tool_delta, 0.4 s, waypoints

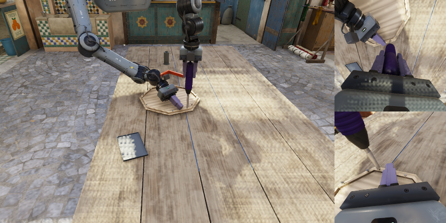R 67 558 923, 62 44 -64, -72 0 -69, 0. L 104 394 934, 0 100 0, 100 0 -10, 34. Base. Camera 595, 0 54 84, 100 -1 0

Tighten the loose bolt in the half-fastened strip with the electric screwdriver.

R494500500500499500500 L501499503500500500467 B500500500
